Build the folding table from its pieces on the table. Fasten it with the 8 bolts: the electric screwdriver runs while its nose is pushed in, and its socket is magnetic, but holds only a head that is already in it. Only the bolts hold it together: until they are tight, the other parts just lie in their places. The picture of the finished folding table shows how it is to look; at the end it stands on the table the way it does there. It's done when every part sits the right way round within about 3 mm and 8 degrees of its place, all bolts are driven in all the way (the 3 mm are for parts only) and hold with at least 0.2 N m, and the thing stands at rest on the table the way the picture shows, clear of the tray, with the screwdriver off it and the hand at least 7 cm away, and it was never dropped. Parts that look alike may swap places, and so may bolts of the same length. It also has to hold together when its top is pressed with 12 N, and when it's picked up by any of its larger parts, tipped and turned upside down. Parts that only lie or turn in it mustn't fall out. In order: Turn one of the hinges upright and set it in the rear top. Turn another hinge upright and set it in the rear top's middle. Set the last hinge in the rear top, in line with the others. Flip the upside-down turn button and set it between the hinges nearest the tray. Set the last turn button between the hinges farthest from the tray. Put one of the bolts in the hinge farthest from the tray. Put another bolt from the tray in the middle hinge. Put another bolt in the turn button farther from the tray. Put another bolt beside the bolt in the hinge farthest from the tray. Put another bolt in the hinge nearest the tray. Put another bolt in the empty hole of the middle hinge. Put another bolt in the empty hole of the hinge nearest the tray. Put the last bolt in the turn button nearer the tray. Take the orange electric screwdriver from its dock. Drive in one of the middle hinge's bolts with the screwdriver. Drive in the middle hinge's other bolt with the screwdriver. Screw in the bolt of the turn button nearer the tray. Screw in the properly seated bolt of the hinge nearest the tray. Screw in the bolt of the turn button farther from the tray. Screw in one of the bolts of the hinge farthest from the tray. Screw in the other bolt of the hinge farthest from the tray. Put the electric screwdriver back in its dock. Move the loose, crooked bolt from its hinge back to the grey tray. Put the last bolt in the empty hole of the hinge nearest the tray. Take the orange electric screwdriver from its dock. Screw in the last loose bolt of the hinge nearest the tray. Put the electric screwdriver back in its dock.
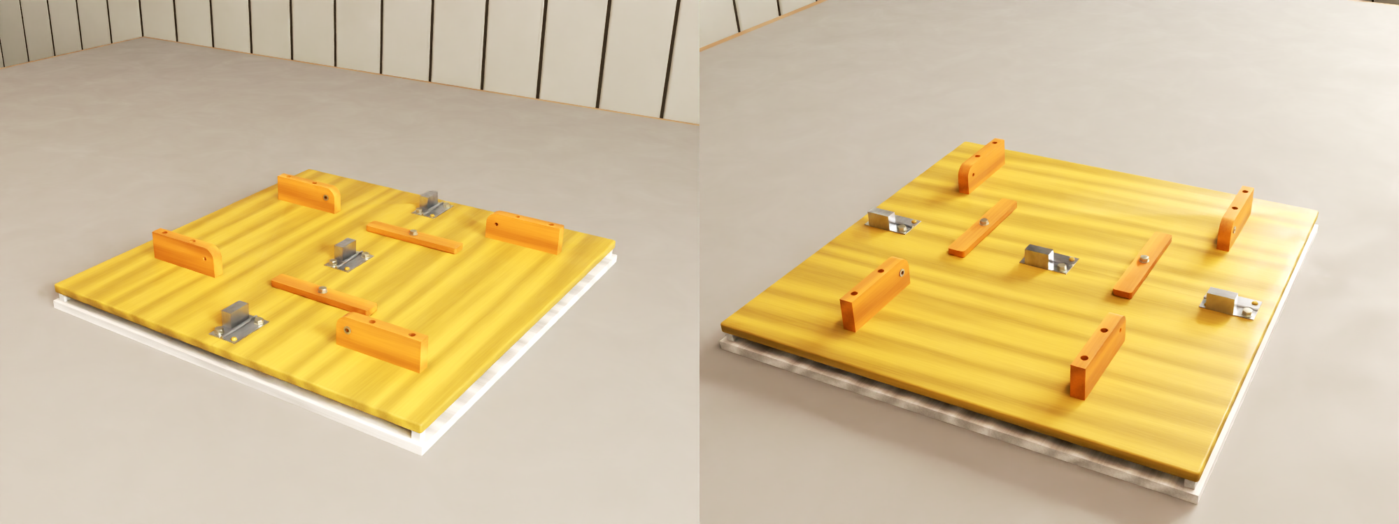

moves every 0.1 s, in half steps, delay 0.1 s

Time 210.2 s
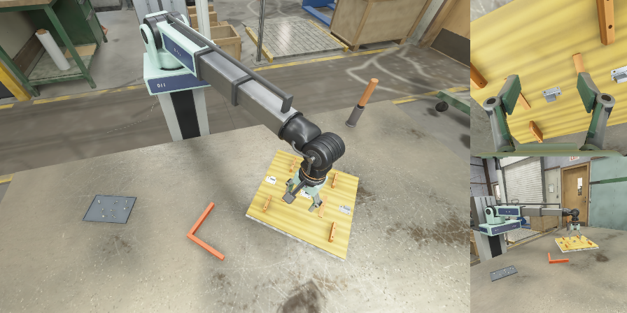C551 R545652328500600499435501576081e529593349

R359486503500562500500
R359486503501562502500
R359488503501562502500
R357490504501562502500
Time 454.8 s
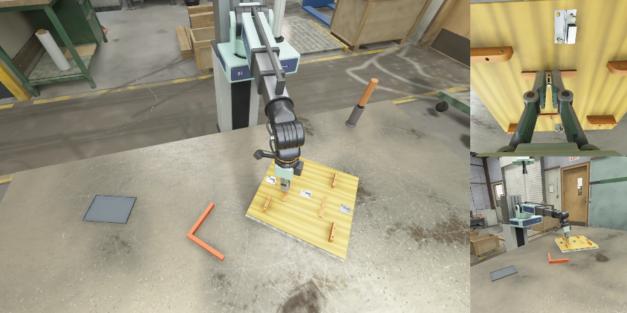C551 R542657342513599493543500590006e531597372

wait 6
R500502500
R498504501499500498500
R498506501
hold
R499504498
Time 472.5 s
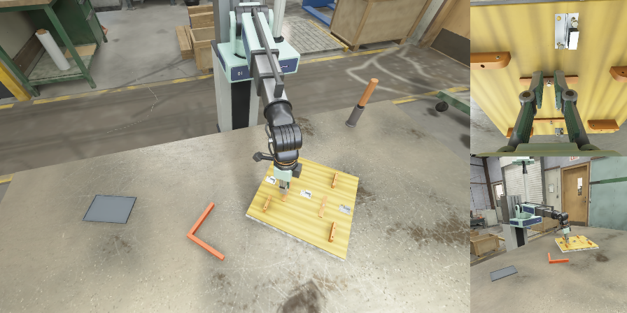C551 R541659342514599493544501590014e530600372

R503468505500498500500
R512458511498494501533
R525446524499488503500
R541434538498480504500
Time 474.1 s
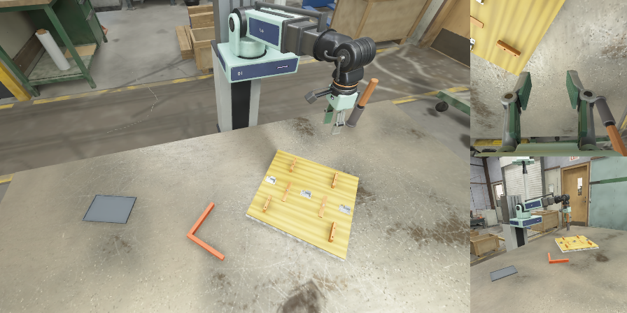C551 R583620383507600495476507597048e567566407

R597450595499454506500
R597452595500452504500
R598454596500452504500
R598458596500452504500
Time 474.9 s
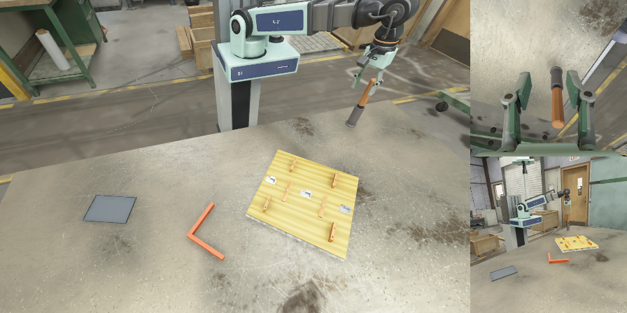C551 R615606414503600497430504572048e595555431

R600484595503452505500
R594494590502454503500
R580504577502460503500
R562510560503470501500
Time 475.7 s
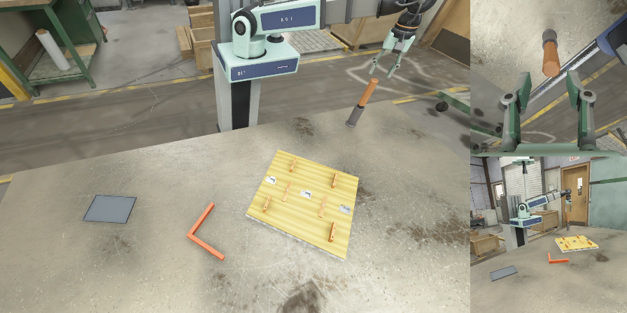C551 R635606434500600499410500544048e614555446

hold
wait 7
R498502501500504500500
R496506500500508500500
R496516500500514500500
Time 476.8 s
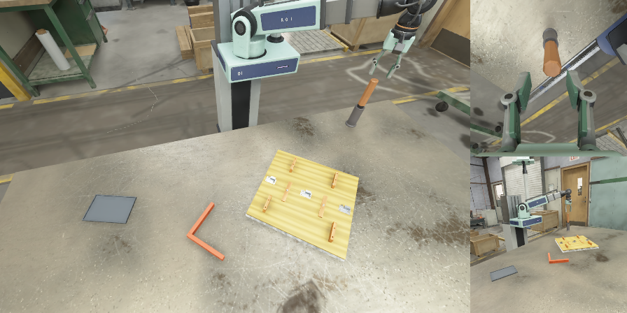C551 R635606434500600499411500545048e614555446

R493526500500520500500
R494540499500520500500
R496552500500518500495
R496564500498514501500
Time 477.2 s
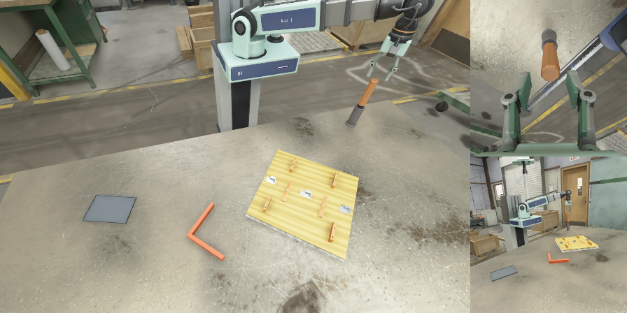C551 R635611434500600499415500553047e612559446

R498570501
R498570501
R498564501500500500500
R498552501
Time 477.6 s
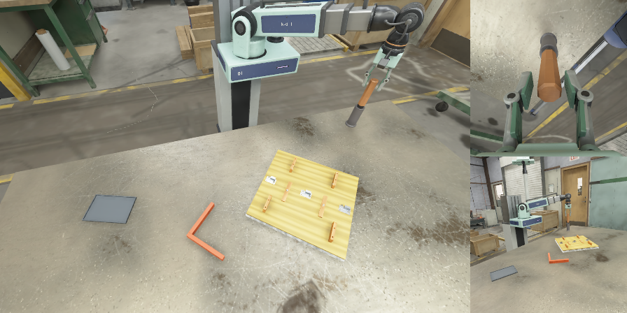C551 R634622434499600499418500557043e612569447

R498540501
R500526500
R500516500
R502508499
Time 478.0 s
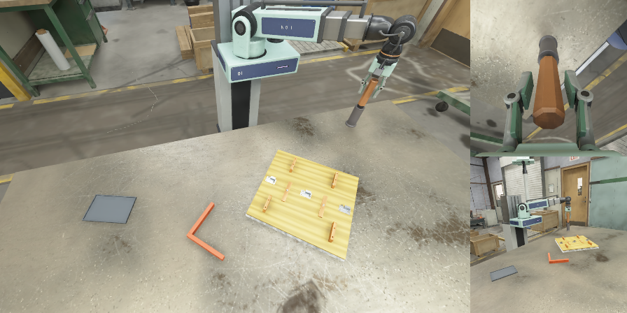C551 R634628434499600499418500557042e612573447

hold
hold
R500500500500500500467
hold
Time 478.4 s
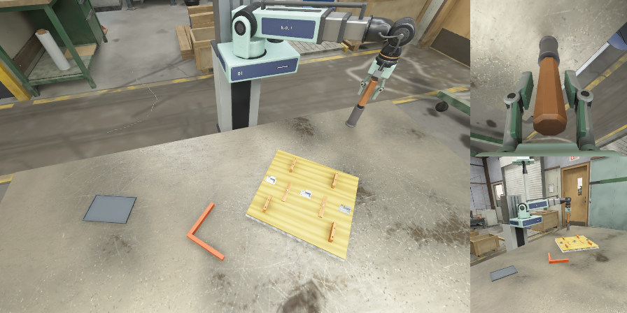C551 R634629434499600499418500557043e612573447

hold
hold
hold
hold
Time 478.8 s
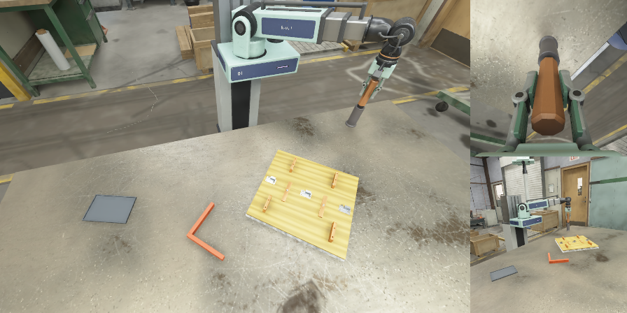C551 R634629434499600499418500557028e612573447

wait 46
R500494500
R500484500
R500464500
R500444500
R498422501
R497406499
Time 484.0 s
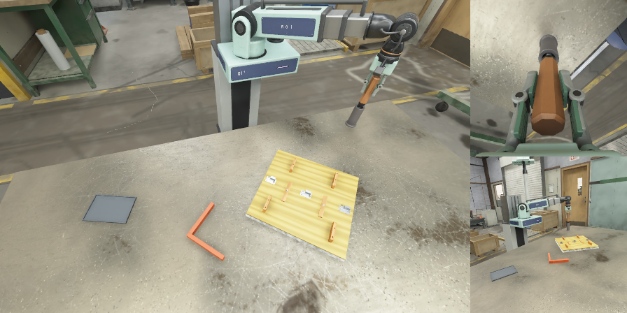C551 R634623434499600499418500557028e612567447

R496398498
R495400492
R484412475
R469426456
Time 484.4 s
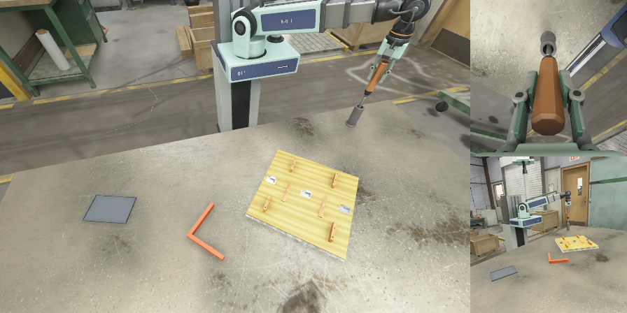C551 R634607433500600499418500557028e612554445

R451446432
R436466413
R424484397
R418496388
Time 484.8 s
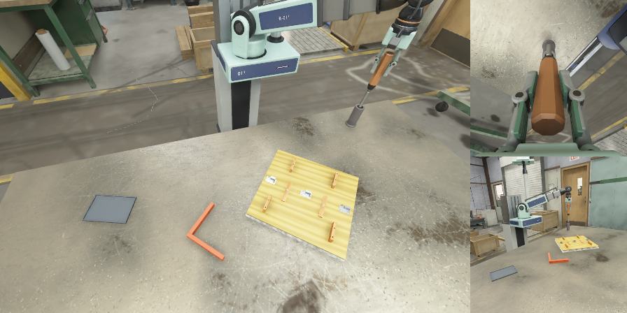C551 R626599422500600499418500557028e605548434

R416502385
R415506386
R415508386
R415512386
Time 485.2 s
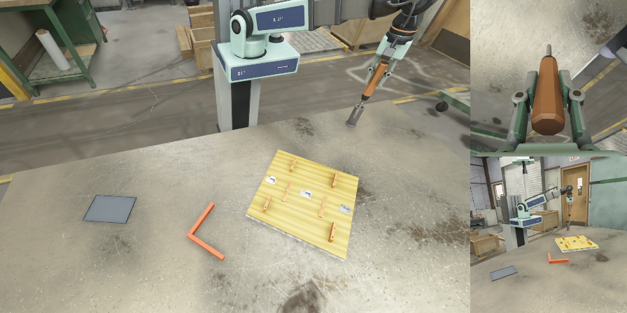C551 R612599404500600499418500557028e594549419

R416514385
R415518383
R413522384
R415524386
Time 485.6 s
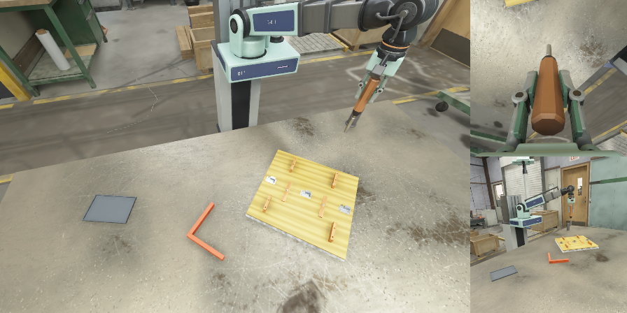C551 R599602385500600499418500557028e583551403

R413528387
R416530388
R416532388
R418534388
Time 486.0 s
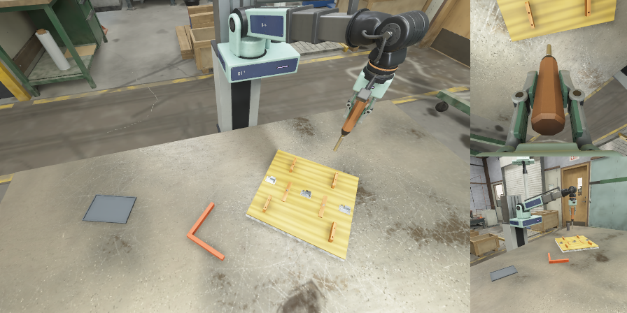C551 R585607367500600500418500557028e572555386

R418536388
R419540390
R424542397
R431544409
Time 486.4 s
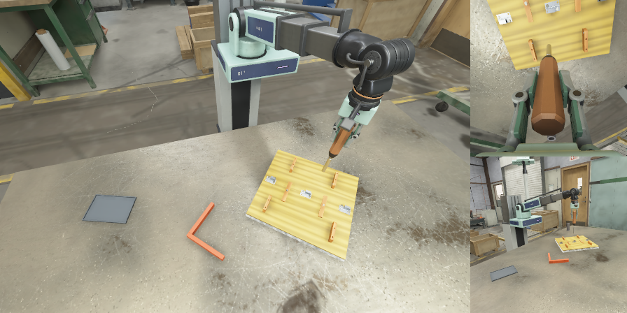C551 R572613349500600499418500557028e562560370

R446540428
R460534450
R477524472
R489514486
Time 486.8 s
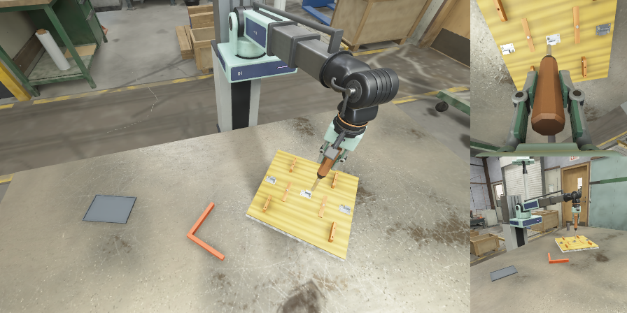C551 R563620338500600499418500557028e556565361

hold
hold
R500500500
hold
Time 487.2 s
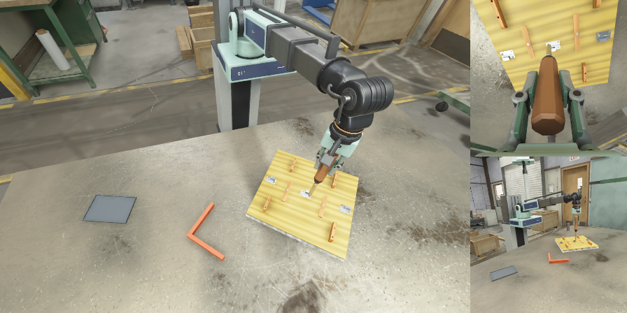C551 R562621336500600499418500557028e555566360

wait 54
R499502503499500498500
R500508504496500498500
R500510504
R499512503
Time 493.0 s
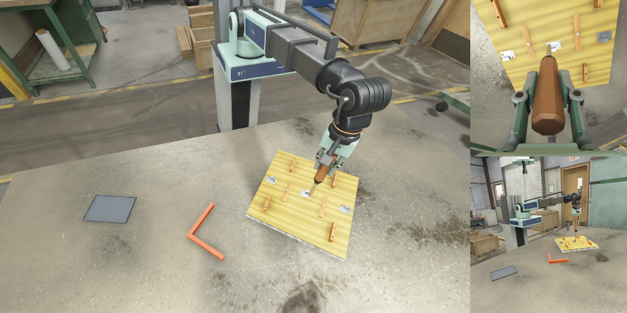C551 R562622337500600498418502557028e555567361

R497510502
R495508503
hold
R499504503
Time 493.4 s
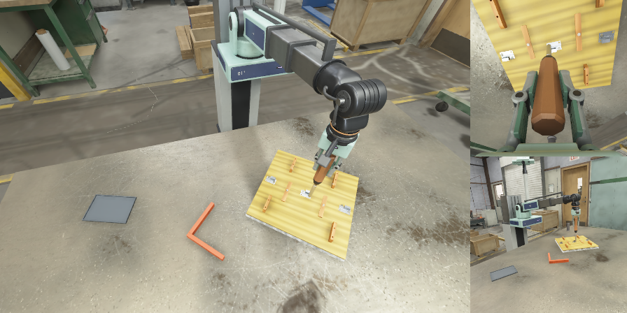C551 R562623337502600497418503557028e554568362

R501504502
R504502502
R504502500
R506500498
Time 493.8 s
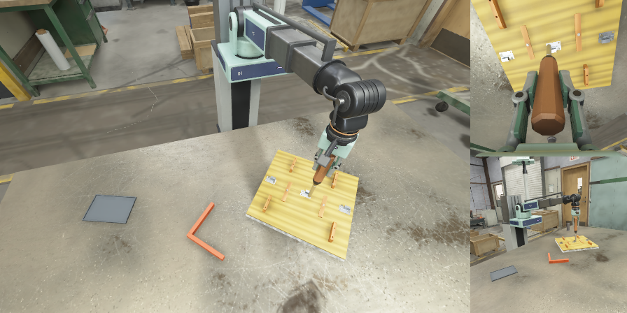C551 R562624337500600497418502557028e555569363

R505500497
hold
R501500497
R496498498
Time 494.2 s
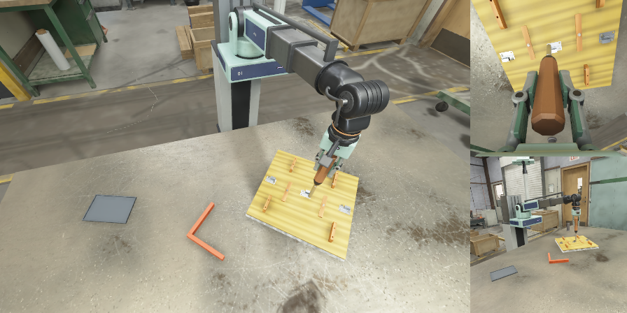C551 R563624337500600497418501557028e556569362

R496496498
R496494498
hold
R498496501
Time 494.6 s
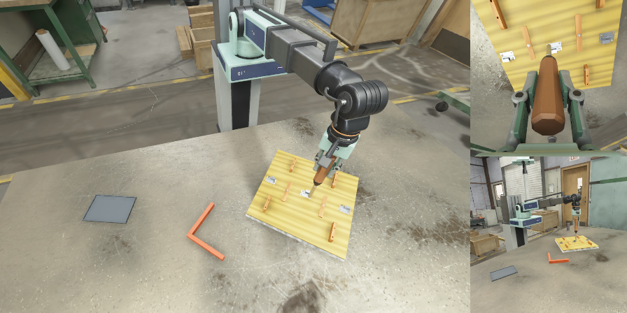C551 R562624337501600498418502557028e555568361

R498500501
R500504500
R500506500
R500506500
R500506500
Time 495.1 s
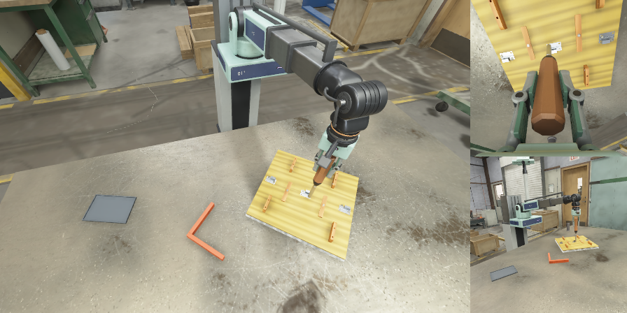C551 R562624337501600498418502557028e555569361

hold
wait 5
R501506502
R501508502
R501510502
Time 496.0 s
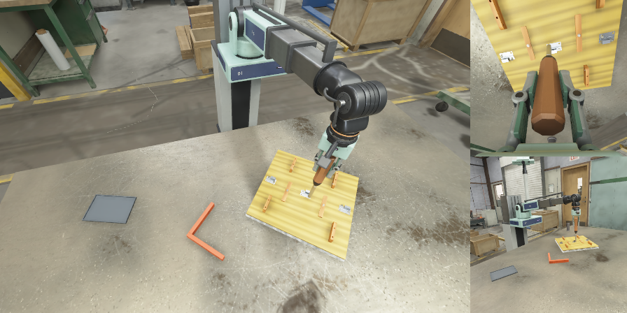C551 R562624337500600497418502557028e555569362

R500510500
R499508498
R499508498
R501510497
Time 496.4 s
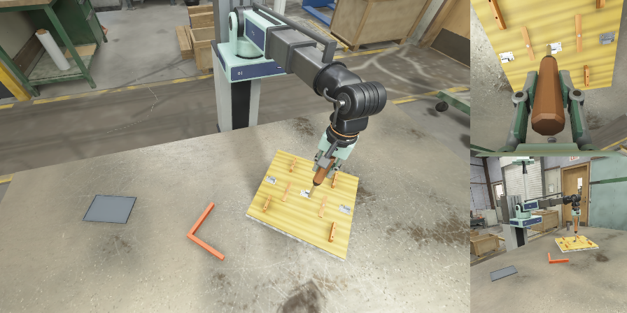C551 R562625337501600497418502557028e555570362

hold
R502510499
hold
hold
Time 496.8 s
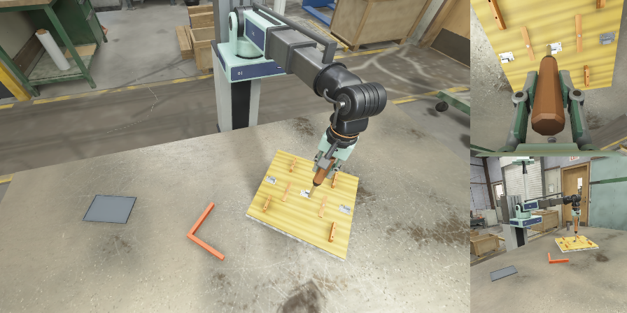C551 R562625337500600498418502557028e555570361

R500510500
hold
R500510500
R500510500
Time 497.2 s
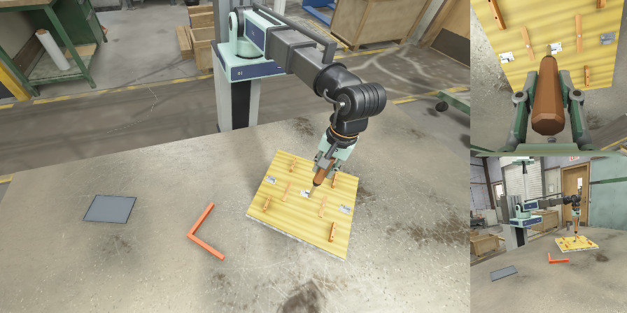C551 R562625337500600498418502557028e555570361

R500512500
hold
hold
hold
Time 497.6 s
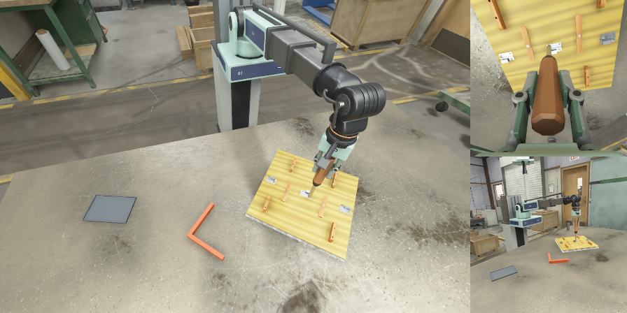C551 R562625337501600497418502557028e555570362

hold
hold
hold
hold
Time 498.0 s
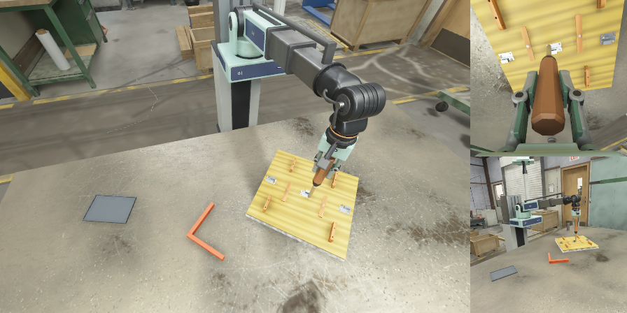C551 R562626337501600497418502557028e555570362

hold
R502512499
hold
hold
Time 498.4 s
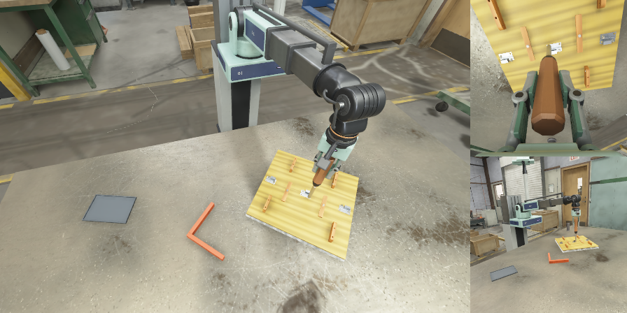C551 R562626337500600497418502557028e555570361

hold
hold
hold
hold
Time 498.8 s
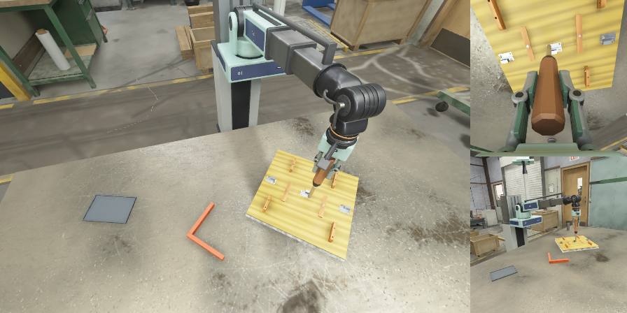C551 R562626337500600498418502557028e555570361

hold
R500512500
hold
hold
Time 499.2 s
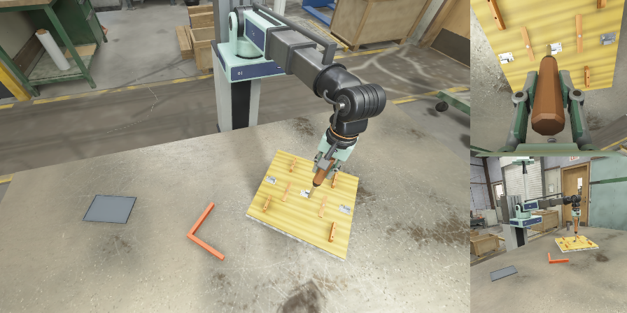C551 R562626337500600497418502557028e555571361

hold
hold
hold
hold
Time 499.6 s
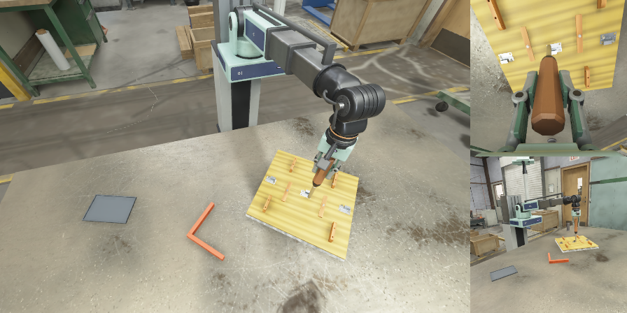C551 R562626337500600497418502557028e555571361

R500512500
hold
hold
hold
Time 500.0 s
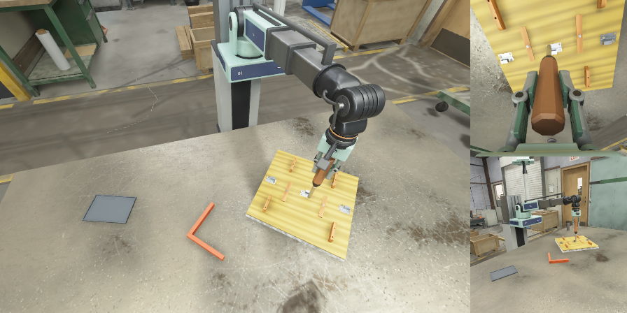C551 R562626337500600497418502557028e555571362

hold
hold
hold
hold
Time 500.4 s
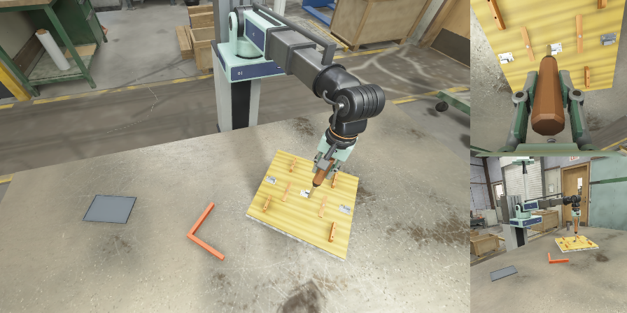C551 R562626337500600497418502557027e555571362

hold
hold
hold
hold
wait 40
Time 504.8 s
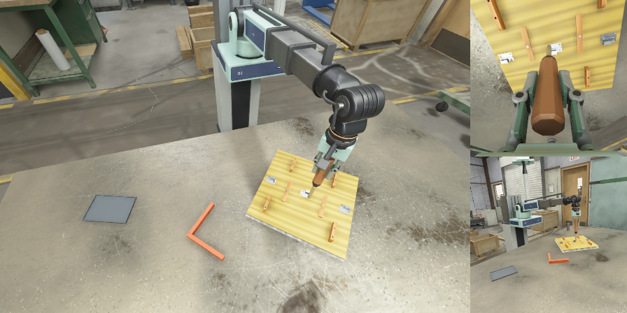C551 R562626337501600497418502557027e555571362

hold
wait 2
R500510500500498500500
R500506500500494500500
R500504500500492500500
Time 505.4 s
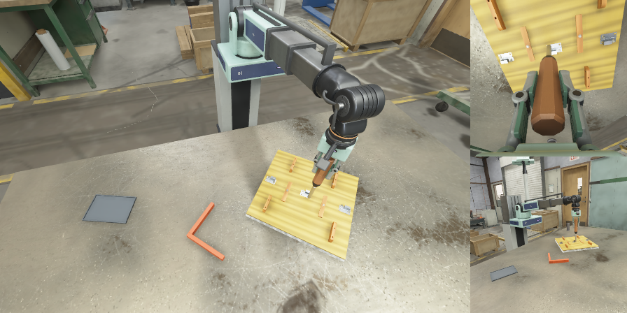C551 R562626337501600497417502556027e555571362

R501502497
hold
hold
R500502500500500500500
